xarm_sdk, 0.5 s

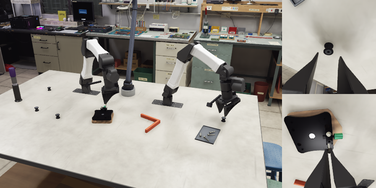R 324 -14 88, -3 11 -99, -91 -41 -1, 7. L 184 649 56, -21 20 -96, -73 -68 2, 44. Camera 1578 656 777, -86 -30 -41, -33 94 -1
right.set_servo_cartesian([324.4, -14.2, 88.4, -179.3, 6.4, -65.8])
right.set_gripper_position(79)
left.set_servo_cartesian([184.1, 648.8, 55.7, 178.9, 16.9, -47.5])
left.set_gripper_position(502)

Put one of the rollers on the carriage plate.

right.set_servo_cartesian([323.3, -16.0, 88.5, -179.4, 6.0, -69.0])
right.set_gripper_position(0)
left.set_servo_cartesian([184.2, 648.8, 55.8, 178.9, 16.9, -47.5])
